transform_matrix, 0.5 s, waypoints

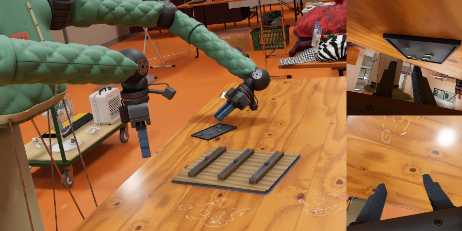R 600 -211 202, 0 -1 -100, 50 -87 1, 60. L 551 484 47, -67 -54 -51, 63 -77 -1, 26. Camera 1191 -1274 635, -41 87 -29, 91 38 -15
right matrix: 0.866 0.500 0.002 0.600 0.500 -0.866 -0.005 -0.211 -0.001 0.006 -1.000 0.202; gripper: 0.060
left matrix: 0.394 0.632 -0.667 0.551 0.330 -0.775 -0.540 0.484 -0.858 -0.007 -0.513 0.047; gripper: 0.026

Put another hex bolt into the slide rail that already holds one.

right matrix: 0.866 0.500 0.002 0.599 0.500 -0.866 -0.003 -0.211 0.000 0.004 -1.000 0.202
left matrix: 0.396 0.631 -0.667 0.551 0.329 -0.775 -0.539 0.485 -0.857 -0.006 -0.515 0.038
